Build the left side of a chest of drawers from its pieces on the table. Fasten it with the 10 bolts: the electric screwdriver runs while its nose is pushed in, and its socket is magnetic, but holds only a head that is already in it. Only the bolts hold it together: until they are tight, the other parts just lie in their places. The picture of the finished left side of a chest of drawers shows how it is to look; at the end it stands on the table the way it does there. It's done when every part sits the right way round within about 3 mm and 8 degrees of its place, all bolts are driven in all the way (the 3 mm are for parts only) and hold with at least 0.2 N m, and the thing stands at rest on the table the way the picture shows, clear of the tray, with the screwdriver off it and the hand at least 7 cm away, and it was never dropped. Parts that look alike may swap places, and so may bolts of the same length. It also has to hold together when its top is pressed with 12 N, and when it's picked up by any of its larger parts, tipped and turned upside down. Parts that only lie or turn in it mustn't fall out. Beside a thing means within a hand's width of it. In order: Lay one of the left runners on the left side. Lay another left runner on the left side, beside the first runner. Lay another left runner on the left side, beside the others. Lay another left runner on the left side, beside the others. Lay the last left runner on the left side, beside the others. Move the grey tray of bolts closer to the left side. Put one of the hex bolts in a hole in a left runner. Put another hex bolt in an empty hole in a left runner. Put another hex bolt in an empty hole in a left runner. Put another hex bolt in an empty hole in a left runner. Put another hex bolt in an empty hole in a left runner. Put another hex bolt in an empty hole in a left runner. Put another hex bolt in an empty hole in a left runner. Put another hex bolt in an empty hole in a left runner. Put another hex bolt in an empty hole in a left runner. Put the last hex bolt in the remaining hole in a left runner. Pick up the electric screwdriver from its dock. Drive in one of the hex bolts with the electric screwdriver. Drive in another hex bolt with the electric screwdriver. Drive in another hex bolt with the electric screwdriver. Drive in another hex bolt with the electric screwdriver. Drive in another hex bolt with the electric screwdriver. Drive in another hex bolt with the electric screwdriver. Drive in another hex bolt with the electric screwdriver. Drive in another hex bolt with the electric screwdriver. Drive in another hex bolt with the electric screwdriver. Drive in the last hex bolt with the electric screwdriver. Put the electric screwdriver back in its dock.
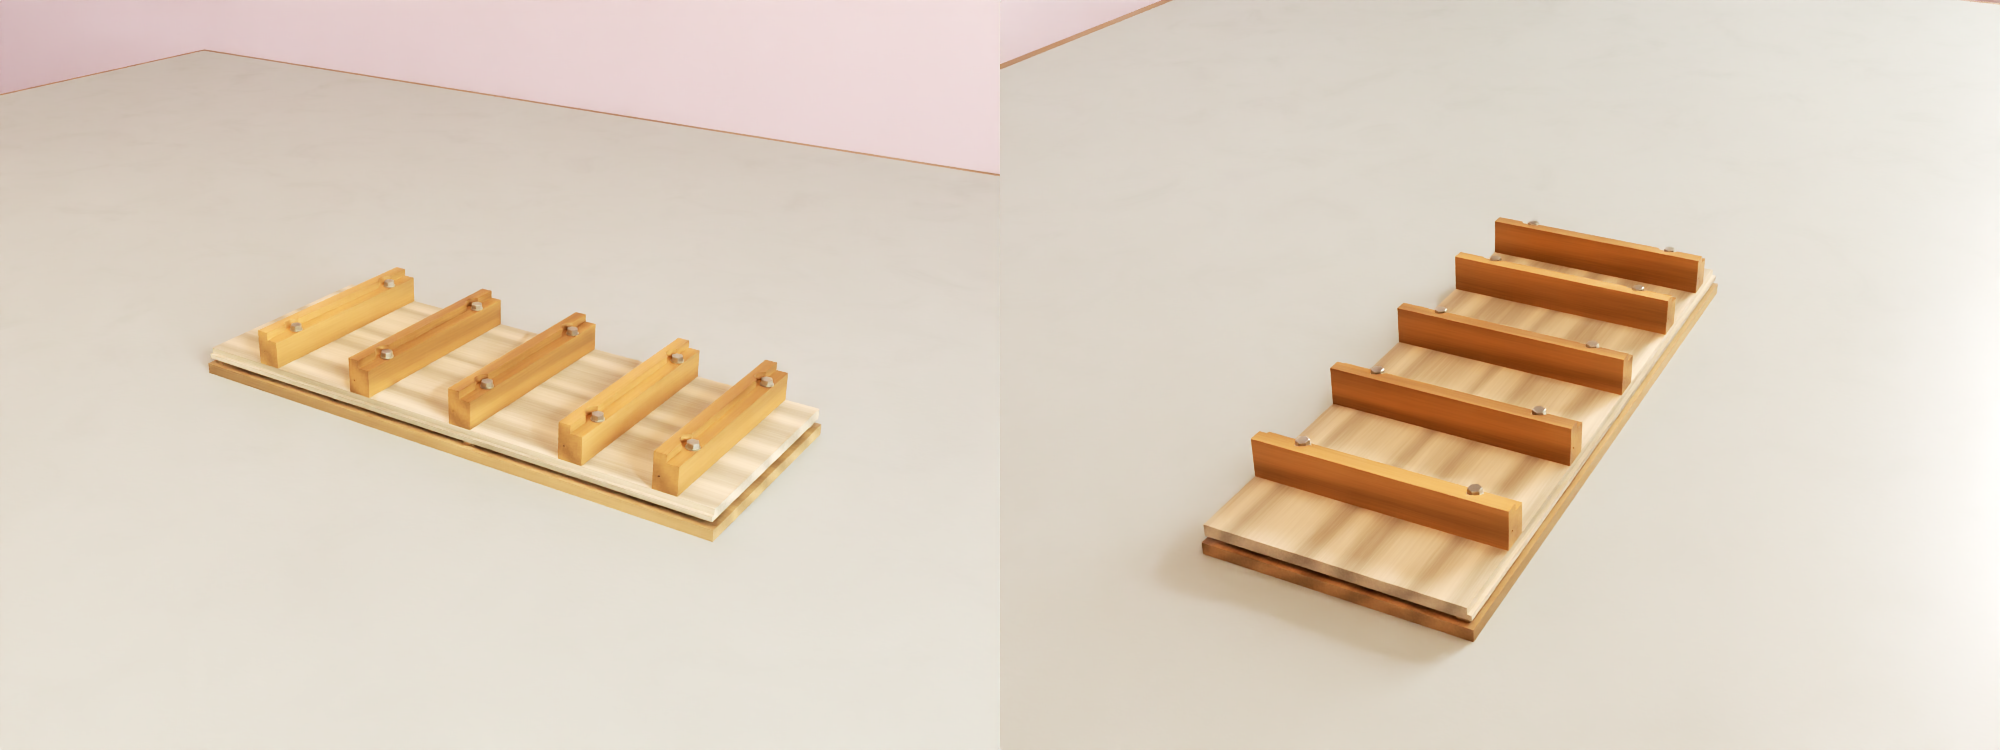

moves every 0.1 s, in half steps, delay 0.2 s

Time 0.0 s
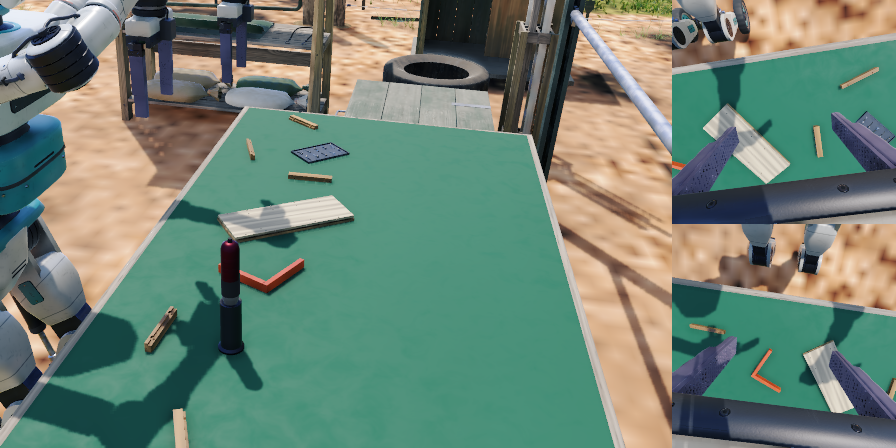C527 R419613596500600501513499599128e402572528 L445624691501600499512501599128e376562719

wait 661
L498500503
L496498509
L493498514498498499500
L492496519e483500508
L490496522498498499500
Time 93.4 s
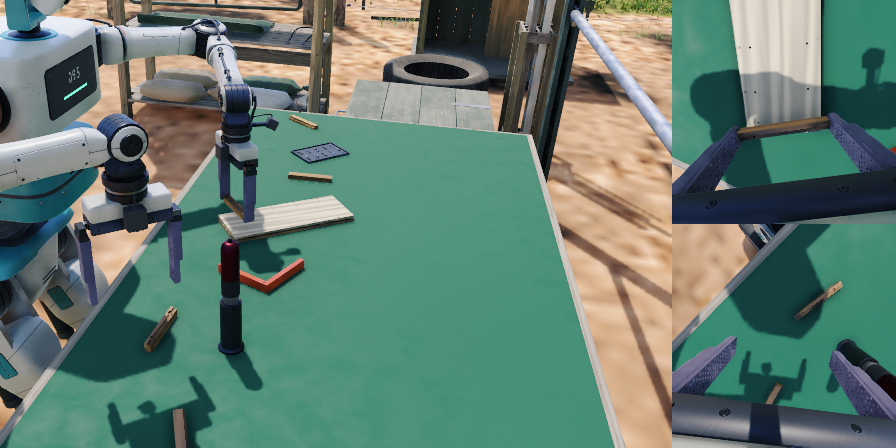C527 R429661505500600500584500554128e367597462 L454687632499600500552501415119e428606701

L502510501
hold
hold
hold
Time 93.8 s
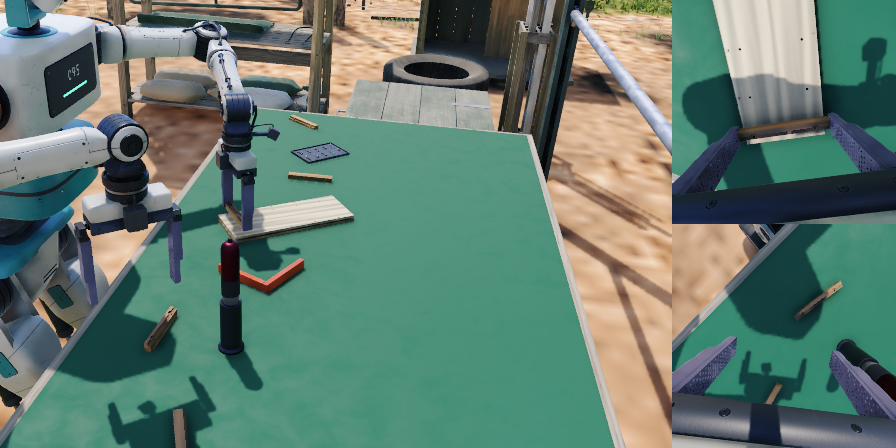C527 R429661505500600500584500554128e367597462 L454692632498600500546501411119e428607700

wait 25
L498504499
L497508498499502497500
L497508501
L499508502
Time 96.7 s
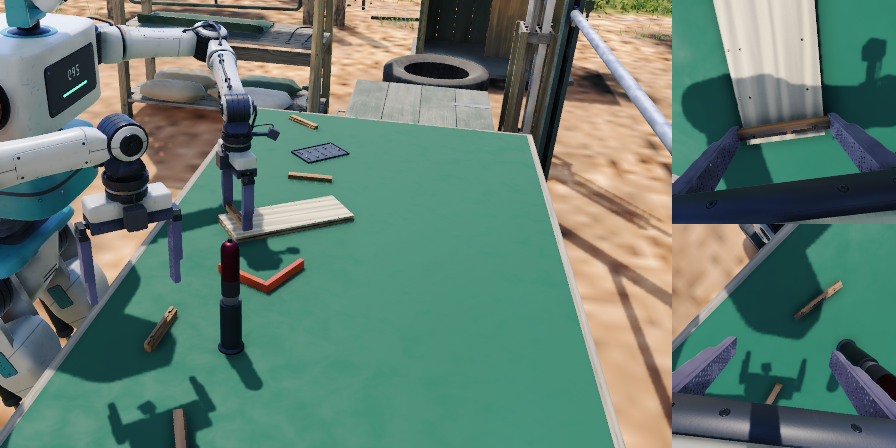C527 R429661505500600500584500554128e367597462 L454692632499600500547501412119e428607700

L500508500
L498506499
L498506499
L500506500
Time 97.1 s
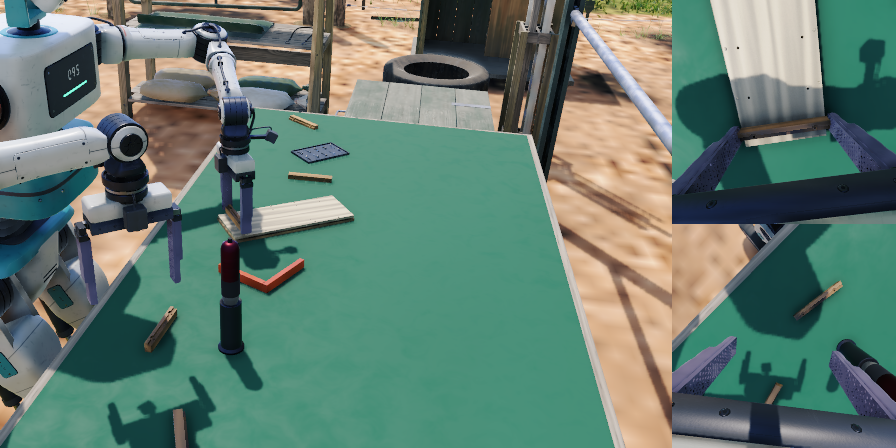C527 R429661505500600500584500554128e367597462 L454694632500600500546500411119e428608700

L500506500
L500506500
hold
hold
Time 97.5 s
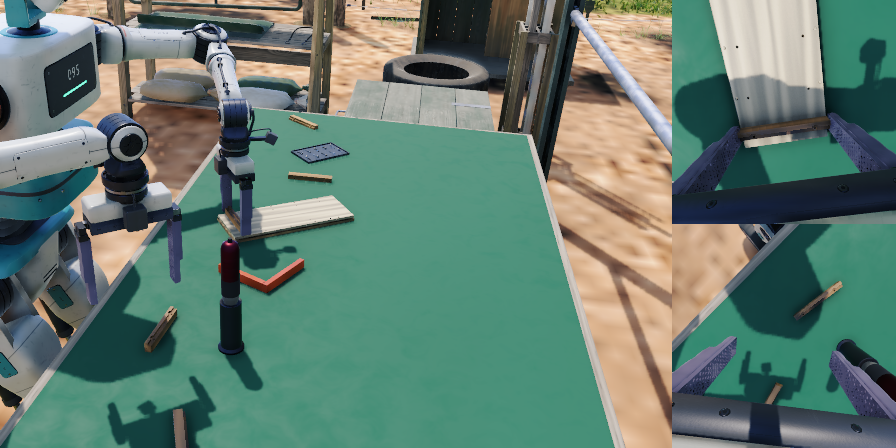C527 R429661505500600500584500554128e367597462 L454695632500600500546500411119e428609700

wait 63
L500506500500500500515
hold
hold
hold
hold
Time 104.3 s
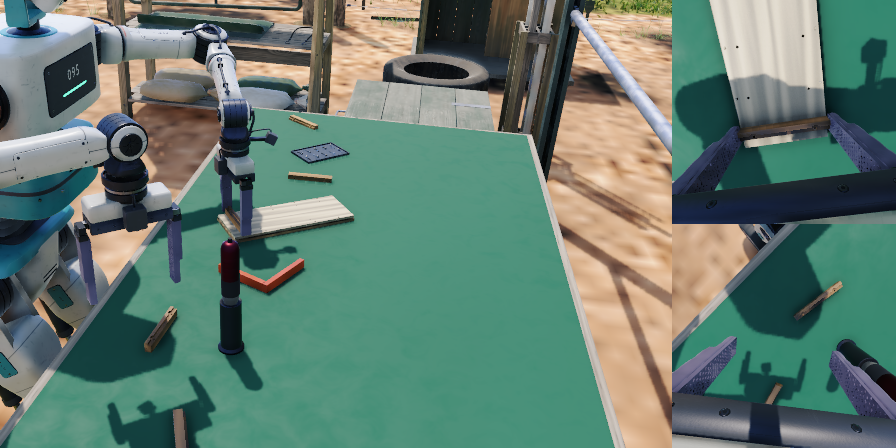C527 R429661505500600500584500554128e367597462 L454695632500600501546501411119e428609700

hold
R502500497 L500494500
R507504490500502500500 L500486500
R512508479500504500487 L499472497
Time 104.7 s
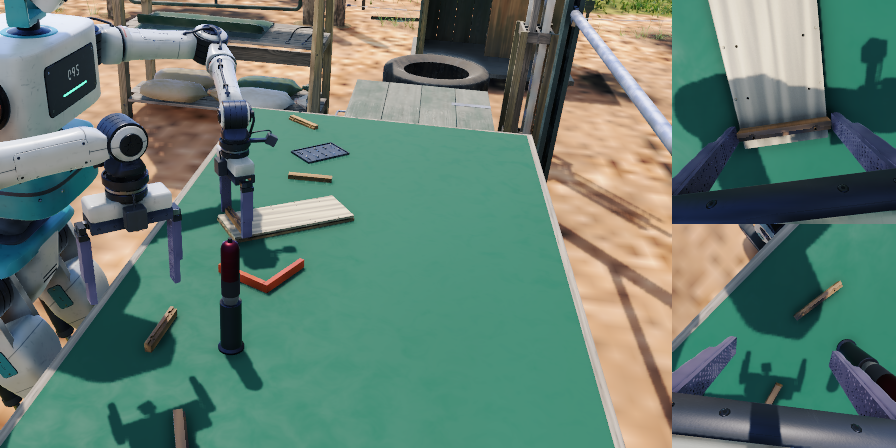C527 R429661505500600500584500554128e367597462 L454696632500600501546501411128e428609700

R520512463500508500500 L500452493499498502500
R530518448500510500471 L502438479494496508500
R537524434500512500500 L505436457492492516500
R544530424498514499465 L507442435487488523500
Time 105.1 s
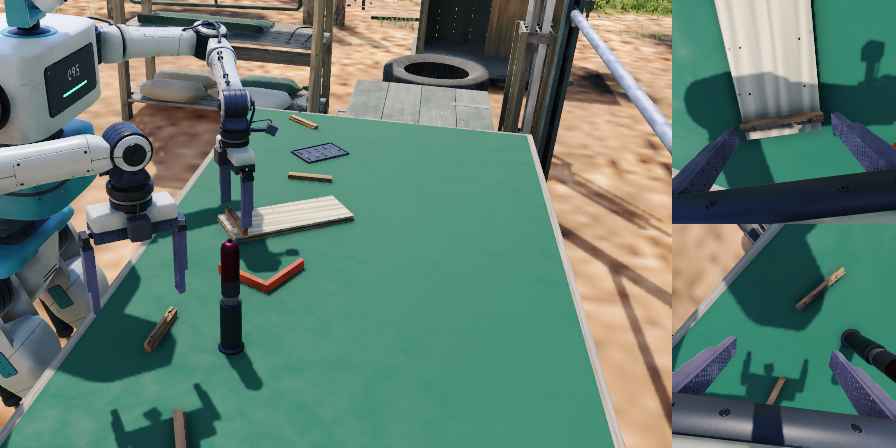C527 R433663499500600501587500550127e367597462 L454687630499600500547500412128e428607700

R547530419498516499500 L511452423484486528500
R548530417498516499482 L510462420483486529500
R550532418498516499500 L509470419481486528500
R547534423498516499487 L508472416479484527500
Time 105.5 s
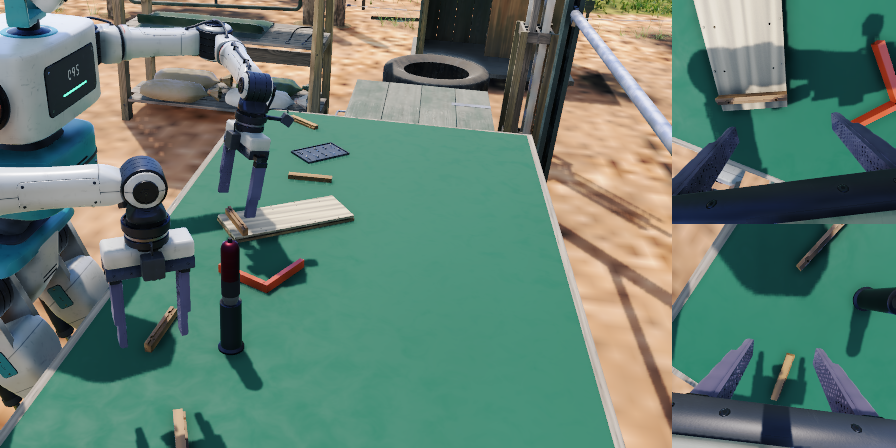C527 R443669481500600501592500540072e369599462 L456675616481597488555501416128e433604692

R543536432499514497500 L508472416478484526500e516514451
R538538444499512497493 L510472417478484526500
R527542456498510499500 L510474420479484524500
R519544472498506499500 L511476430479486520500
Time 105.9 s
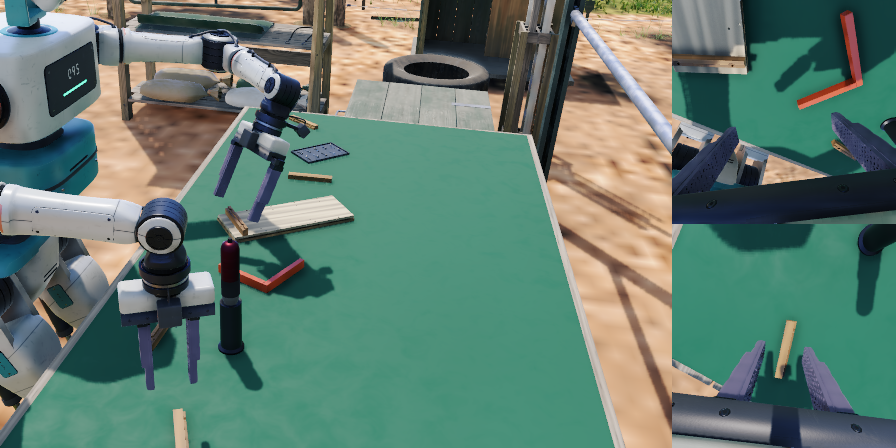C527 R452677465500600501596500529045e376601464 L458669597463588470564501423128e438607680

R512542486 L508476441482488517500
R505532496498502499500 L508480452483490515500
R501520498 L507486461488492511500e503506481
R502510501e502500501 L507490471490494508500
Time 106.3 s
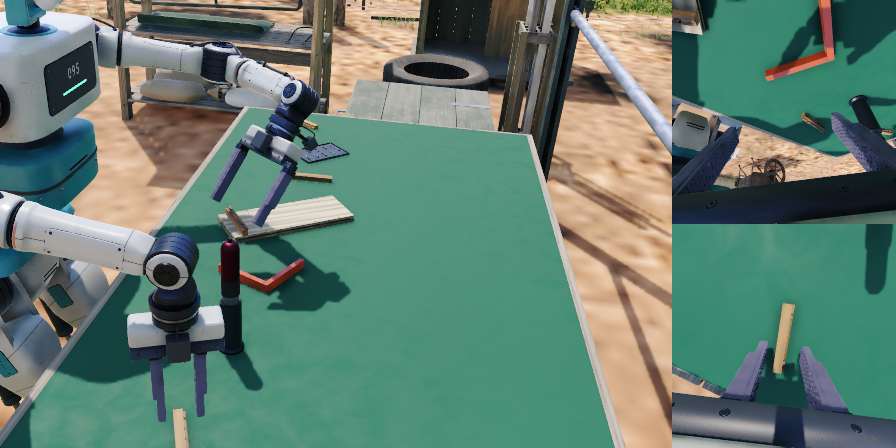C527 R456687460500600501597500526044e382604467 L460663583454576454571501430128e440612670

L505490482492496504500
L502496489496498502500
L502502497
hold
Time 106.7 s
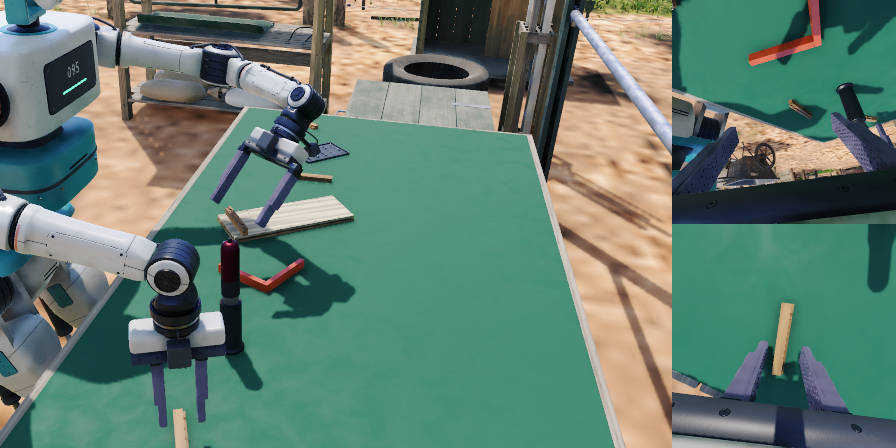C527 R456688460500600500597500525044e383604467 L461661577452570448574500432128e440612666

hold
hold
hold
hold
hold
